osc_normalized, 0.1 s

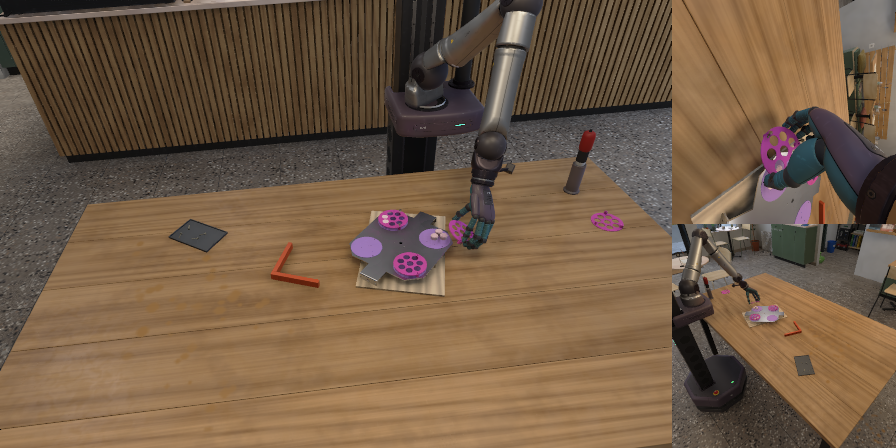R 513 7 56, -13 -49 -86, 93 23 -27, 80, tips 15 0 125, 21 94 125, 4 96 125, -13 91 121, -27 89 109. Base. Camera 1454 -401 877, -78 5 -62, 10 99 -4

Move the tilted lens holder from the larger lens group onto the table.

[-0.013, 0.064, -0.010, 0.048, -0.016, 0.055, -0.36, 0.000, 0.000, 0.000, 0.000, 0.000, 0.000, 0.000, 0.000, 0.000, 0.000, 0.000, 0.000, 0.000, 0.000, 0.000, 0.000, 0.000, 0.000]
